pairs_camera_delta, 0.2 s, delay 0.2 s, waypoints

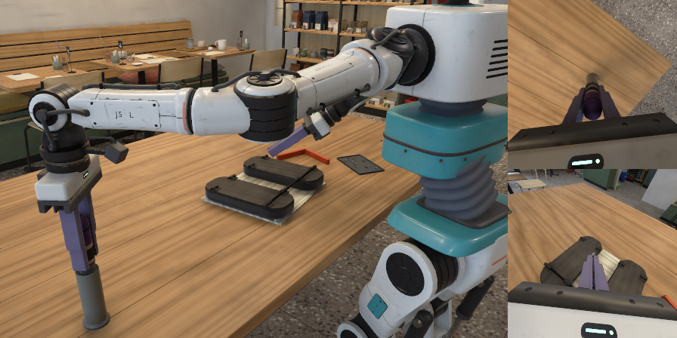R 54 -50 1171, -80 54 26, 2 -40 92, 2. L -287 147 714, -1 92 40, -3 40 -92, 32. Base. Camera 565, 0 -92 -40

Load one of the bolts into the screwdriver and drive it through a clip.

R: position x=-46 y=+62 z=+0 rotation rx=+0.0 ry=-6.2 rz=+5.5 grip=-2 | L: position x=+0 y=+0 z=+0 rotation rx=+0.1 ry=+0.0 rz=+0.1 grip=-32 | base forward=+0 left=+0 turn_left=+0.0
